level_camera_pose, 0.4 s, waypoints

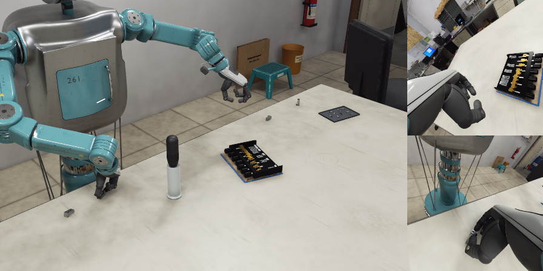R -313 822 1116, -31 94 -14, 32 24 92, 6, tips 18 32 106, 18 62 107, 6 43 74. L 118 662 1456, 0 100 0, -99 0 15, 7, tips 18 -32 106, 18 -63 108, 6 -44 75. Base. Camera 823, 0 48 88, 100 0 0
R422706529469594486532524592006t500500500i500500500m500500500 L529665614500600500401500515007t500500500i500500500m500500500 B500500500

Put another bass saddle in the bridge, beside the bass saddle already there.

R422706529469594486532524591000t501506498i501495498m500500496
